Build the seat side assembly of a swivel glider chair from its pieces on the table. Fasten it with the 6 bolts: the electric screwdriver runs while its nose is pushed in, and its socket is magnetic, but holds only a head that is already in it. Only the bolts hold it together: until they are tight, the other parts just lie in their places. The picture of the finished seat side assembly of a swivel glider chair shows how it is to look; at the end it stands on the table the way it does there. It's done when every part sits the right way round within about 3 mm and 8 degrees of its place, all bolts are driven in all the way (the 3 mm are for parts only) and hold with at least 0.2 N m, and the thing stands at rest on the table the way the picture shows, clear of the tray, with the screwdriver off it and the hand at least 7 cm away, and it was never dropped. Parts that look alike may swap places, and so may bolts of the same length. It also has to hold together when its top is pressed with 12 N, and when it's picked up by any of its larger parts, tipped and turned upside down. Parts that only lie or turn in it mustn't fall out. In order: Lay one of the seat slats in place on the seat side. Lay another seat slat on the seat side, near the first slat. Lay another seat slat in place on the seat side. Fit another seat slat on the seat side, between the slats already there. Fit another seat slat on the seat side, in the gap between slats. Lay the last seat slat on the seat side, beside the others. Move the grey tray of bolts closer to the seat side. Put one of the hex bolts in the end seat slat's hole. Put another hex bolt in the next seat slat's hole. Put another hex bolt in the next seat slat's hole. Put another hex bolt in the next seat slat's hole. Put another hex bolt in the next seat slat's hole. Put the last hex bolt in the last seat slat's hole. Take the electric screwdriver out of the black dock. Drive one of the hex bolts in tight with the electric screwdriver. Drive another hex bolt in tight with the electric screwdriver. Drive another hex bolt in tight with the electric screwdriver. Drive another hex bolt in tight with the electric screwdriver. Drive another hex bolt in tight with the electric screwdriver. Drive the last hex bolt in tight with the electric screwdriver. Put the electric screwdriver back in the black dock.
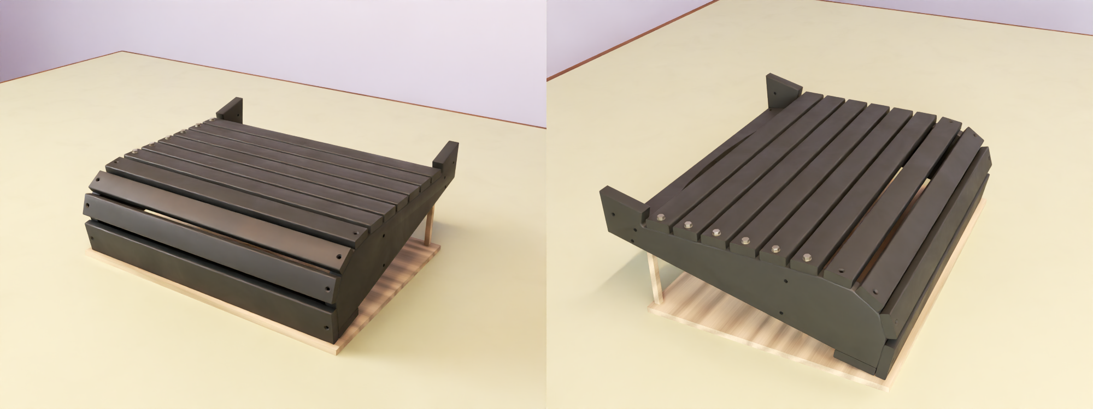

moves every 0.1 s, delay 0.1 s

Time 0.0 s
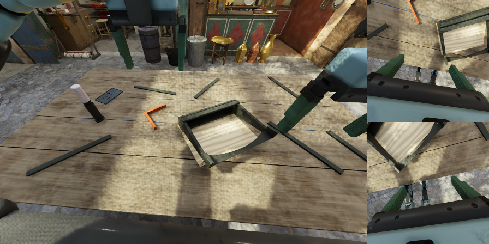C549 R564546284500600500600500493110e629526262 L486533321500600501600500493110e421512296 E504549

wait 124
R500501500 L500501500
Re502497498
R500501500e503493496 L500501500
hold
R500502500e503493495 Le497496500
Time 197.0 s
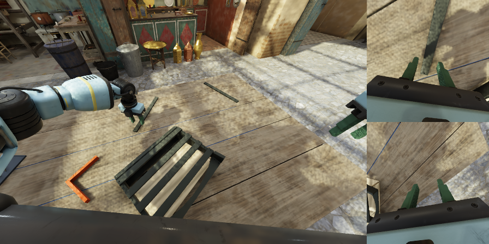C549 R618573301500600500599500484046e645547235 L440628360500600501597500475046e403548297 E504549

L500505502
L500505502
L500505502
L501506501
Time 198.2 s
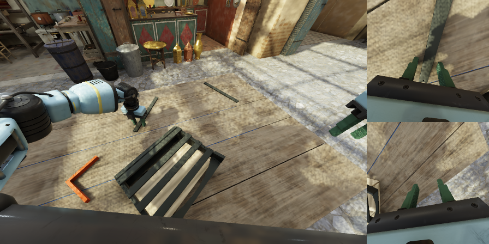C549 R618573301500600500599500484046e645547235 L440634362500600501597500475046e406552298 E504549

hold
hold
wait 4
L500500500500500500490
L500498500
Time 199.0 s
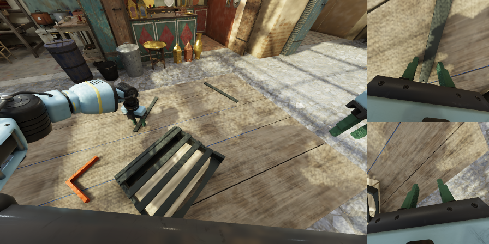C549 R618573301500600500599500484046e645547235 L440634362500600501597500475046e406552298 E504549

L499496500
hold
L500499500
hold
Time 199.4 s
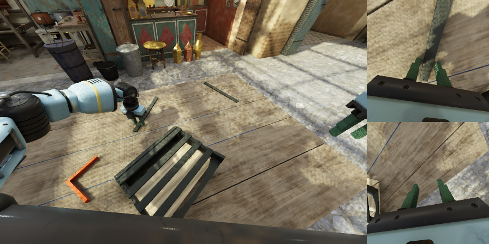C549 R618573301500600500599500484046e645547235 L440633362500600501597500475036e406551298 E504549

hold
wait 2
L500500500500500500464
hold
hold
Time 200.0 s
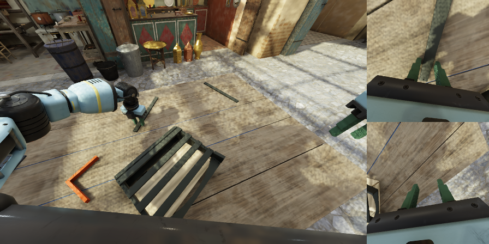C549 R618573301500600500599500484046e645547235 L440633362500600501597500475025e406551298 E504549

hold
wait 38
L500497500
L500493500
L500485500
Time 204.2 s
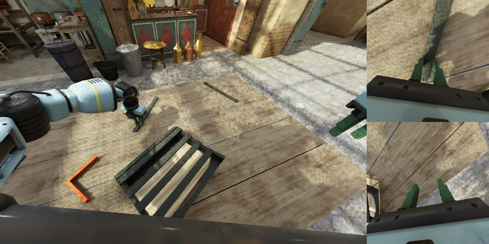C549 R618573301500600500599500484046e645547235 L440632362500600500597500475023e406551297 E504549

L500476500
L500469500
L500464500
L500462500
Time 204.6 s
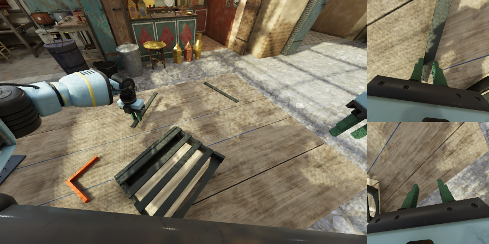C549 R618573301500600500599500484046e645547235 L440621362500600501597500475023e404546297 E504549

L500462500
L501464499500499500500
L503466498500497500500
L508472494500492500500
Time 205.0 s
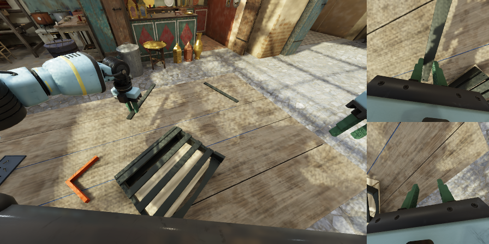C549 R618573301500600500599500484046e645547235 L440605361500600501597500476023e401539296 E504549

L514481489500486500500e499486498
L521489484500480500500
L526496480500475500500
L528500478500472499500
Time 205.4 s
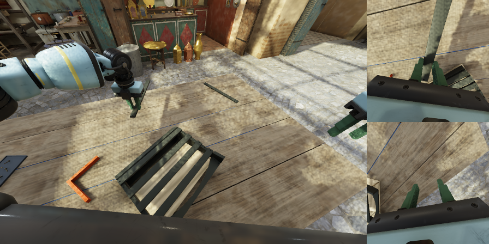C549 R618574301500600500599500484046e645547235 L447599356500600501600500500023e401534295 E504549

L529499479500471499500
L529500478500471500500e506493502
L528500478500471500500
L528499478500471500500
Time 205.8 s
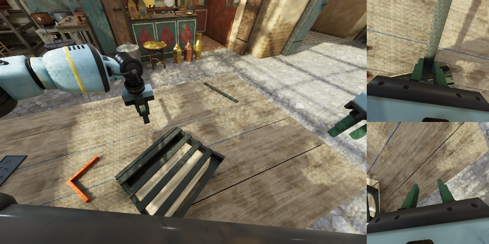C549 R618573301500600500599500484046e645547235 L460599347499600501591500542023e402532296 E504549

L529499478500471499500
L529500478500471499500
L529500479500471500500e514493505
L529500479500471500500
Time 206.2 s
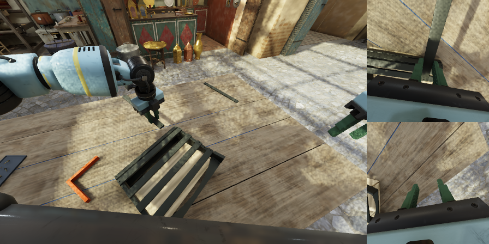C549 R618573301500600500599500484046e645547235 L472598337500600500565499576023e406530297 E504549

L529500478500471500500
L528499478500471500500
L527500477500471500500
L528500477500471500500e520491504
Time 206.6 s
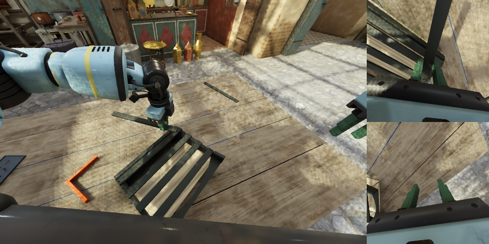C549 R618572301500600500599500484046e645547235 L484598328500600500527500596023e413526299 E504549

L529500478500470500500
L529500479500470500500
L529501478500471500500
L529499478500471500500
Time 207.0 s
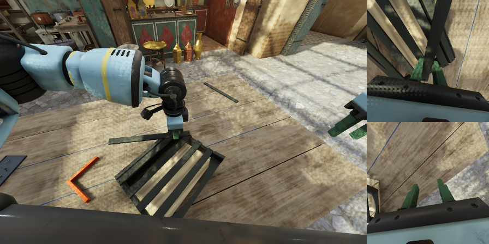C549 R618573301500600500599500484046e645547235 L496599319500600500483500599023e422524301 E504549

L528499478500471500500e527492501
Re500502501 L528500478500472500500
L527501478499473500500
L524502482500476500500
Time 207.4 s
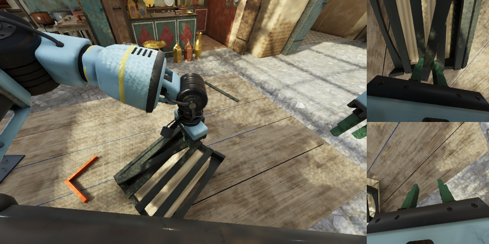C549 R618572301500600500599500484046e645548235 L509597309500600500444500583023e433520302 E504549

L518510485499481500500
L512509492500488500500
L506508496500494500500
L502505499
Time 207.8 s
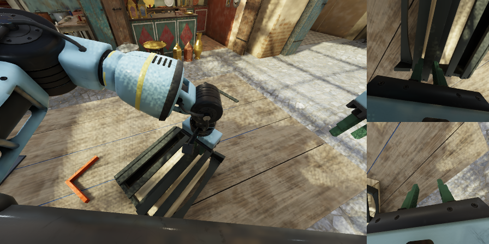C549 R618572301500600500599500484046e645547235 L516601303500600500425500567023e442520302 E504549

hold
hold
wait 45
L500501499499499501500
hold
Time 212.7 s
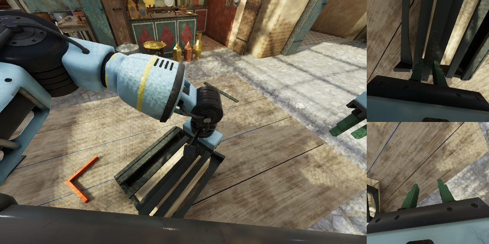C549 R618572301500600500599500484046e645547235 L516602303500600500425500566023e443521302 E504549

L499502500
L499502500
L500505500
L500507499501500499500
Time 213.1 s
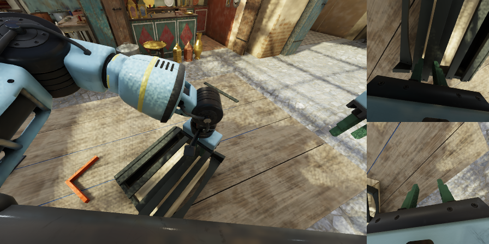C549 R618572301500600500599500484046e645547235 L516603303500600499424500565023e443521302 E504549

L500509499
L500509500501500499500
L500508500501500499500
L500504500501500499500
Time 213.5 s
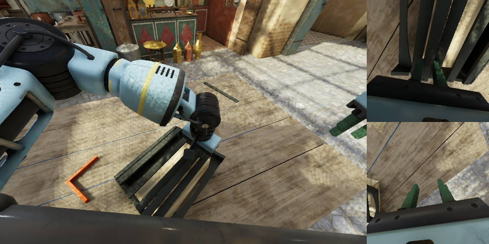C549 R618572301500600500599500484046e645547235 L516606303501600501424500565023e443523302 E504549

L500502500
L500501500501500499500
hold
L500500501501501499500
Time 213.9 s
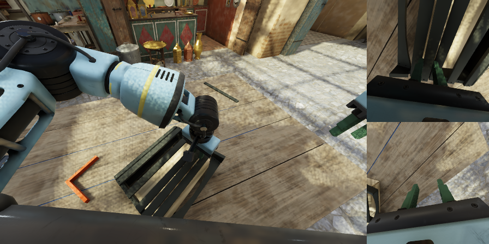C549 R618572301500600500599500484046e645547235 L516608303502600501424500565023e443523303 E504549

hold
L500500500500500500500
hold
hold
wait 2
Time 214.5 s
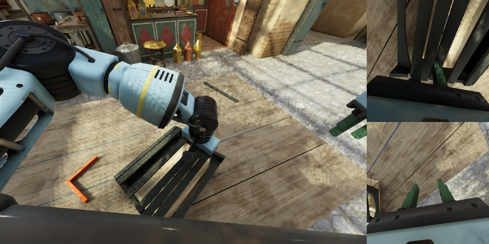C549 R618572301500600500599500484046e645547235 L516608303503600502425501566023e443523303 E504549

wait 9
L500501500500500500515
L500500500500500500506
L500500500
hold
hold
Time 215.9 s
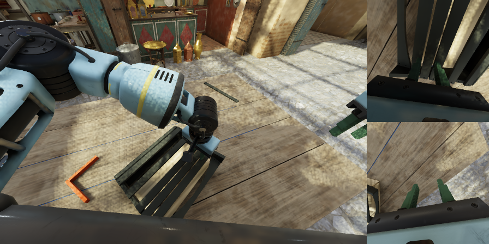C549 R618572301500600500599500484046e645547235 L516608303503600502425501566029e443523303 E504549

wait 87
L500495500
L500488500
L500483500
L500482500
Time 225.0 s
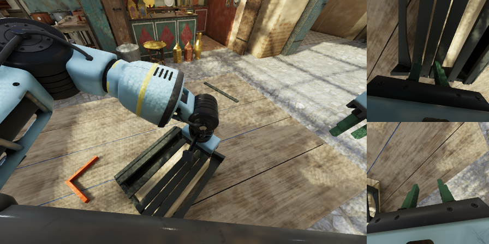C549 R618572301500600500599500484046e645547235 L516605303503600502425501566029e442522302 E504549

L500487500
hold
hold
hold
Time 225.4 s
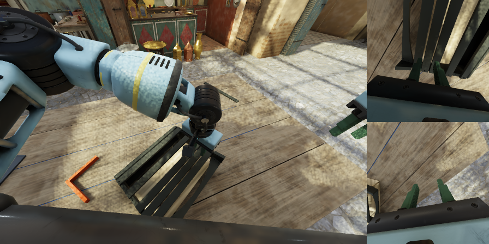C549 R618572301500600500599500484046e645547235 L516600303503600502425501566029e441519302 E504549

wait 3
B500500501
B498500506
B495499516
B492497527
B488496538
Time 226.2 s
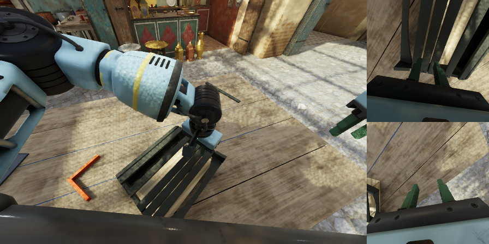C549 R618572301500600500599500484046e645547235 L516600303503600502425501566029e441520301 E504549

B485496548
B483495557
B481494564
B479493570
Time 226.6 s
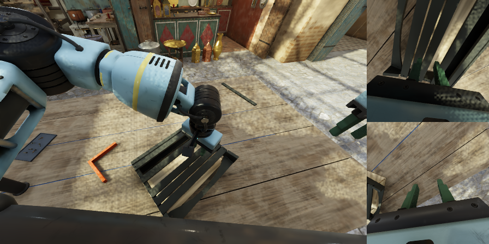C549 R618572301500600500599500484046e645547235 L516600303503600502425501566029e442520302 E504549

B478493574
B477493578
B476492580
B476492581
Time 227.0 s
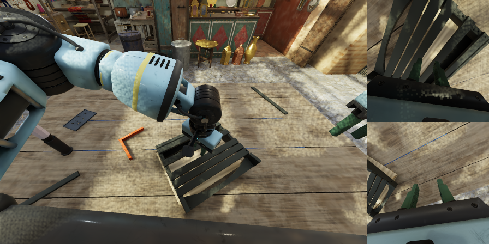C549 R618572301500600500599500484046e645547235 L516600303503600502425501566029e441520302 E504549

B477492579
B478493576
B479493572
B480494566
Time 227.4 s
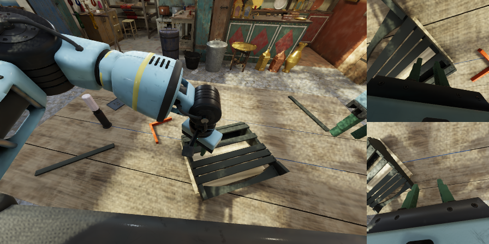C549 R618572301500600500599500484046e645547235 L516600303503600502425501566029e441520302 E504549

B482495559
B485496550
B488496541
B491497531
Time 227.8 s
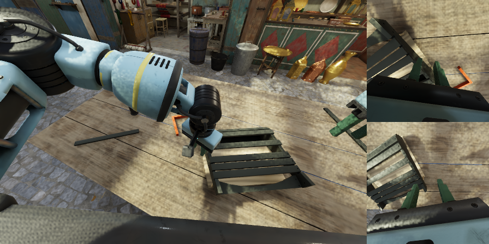C549 R618572301500600500599500484046e645547235 L516600303503600502425501566029e442520302 E504549

B494498521
B497500510
hold
hold
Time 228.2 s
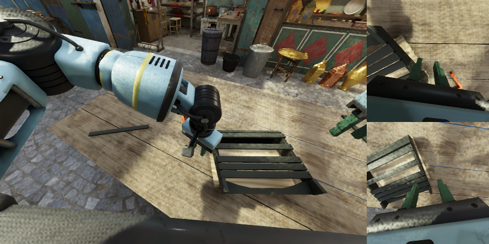C549 R618572301500600500599500484046e645547235 L516600303503600502425501566029e441520302 E504549

hold
hold
hold
hold
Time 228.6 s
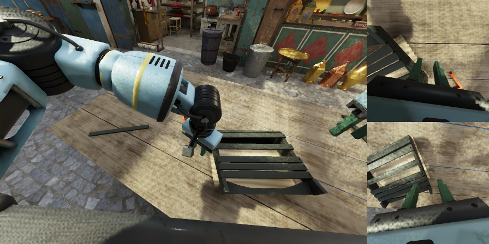C549 R618572301500600500599500484046e645547235 L516600303503600502425500566029e441520302 E504549

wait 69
L498500501500499500517
L493500502500496500500
L485500505500491500500
L473501509499485500500
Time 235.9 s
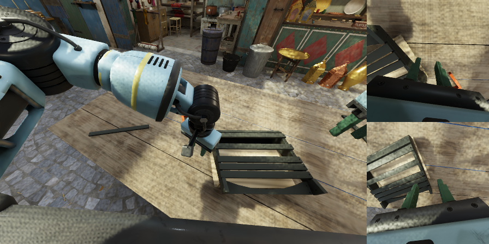C549 R618572301500600500599500484046e645547235 L514600304502600502423500564042e440519302 E504549

L462501513499479500500
L454500515499475500500
L451500516499473500500
L450500516499472500500e457495489
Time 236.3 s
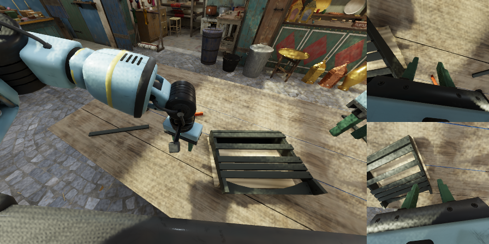C549 R618572301500600500599500484046e645547235 L500601308502600502408501539046e426518300 E504549

L450500516499472500500
L450500517500472500500
L450500517499472500500
L450499517499472500500e464500482
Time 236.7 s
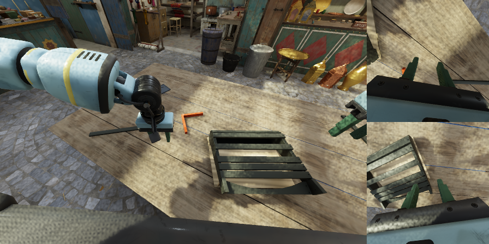C549 R618573301500600500599500484046e645547235 L478601316502600502400502498046e408518295 E504549

L450500517499472501500
L451500517500472501500
L451500517499472500500
L451500517499472500500e471511481
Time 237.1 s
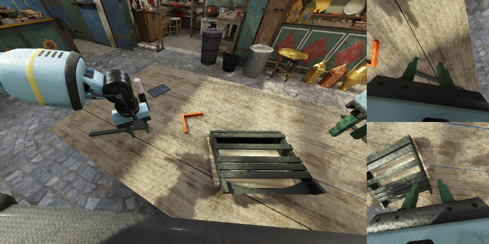C549 R618573301500600500599500484046e645547235 L457601323502600501410502457046e393519287 E504549

L450500517500472501500
L450500516500472501500
L450499516500472500500
L451500517499472500500
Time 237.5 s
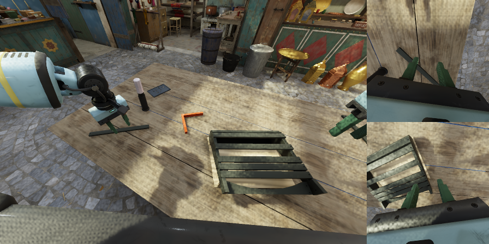C549 R618573301500600500599500484046e645547235 L435601330501600501435501424046e381523279 E504549

L451500517499472501500e485514487
L451500516500472501500
L450501516500472501500
L450500517500473501500
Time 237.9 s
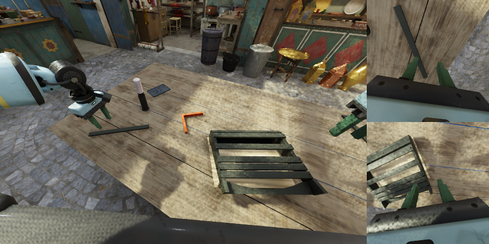C549 R618572301500600500599500484046e645547235 L414600337501600500472501404046e374528272 E504549

L454503516500475500500
L462508514500479500500
L472515510500484501500
L485524506500491501500
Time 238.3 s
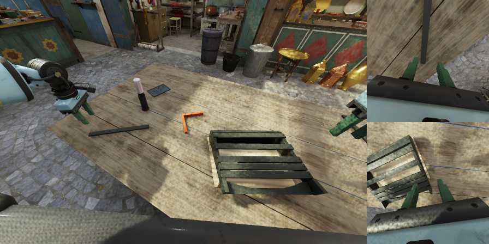C549 R618572301500600500599500484046e645547235 L395602343501600500509500400046e373530271 E504549

L494531502500496501500e504508506
L498535501
L500535501501500500500
L500534500
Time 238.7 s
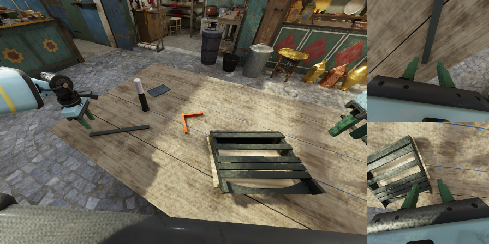C549 R618573301500600500599500484046e645547235 L390615345500600500518500402046e374536274 E504549

L500526500
L500518500
L500510500
hold
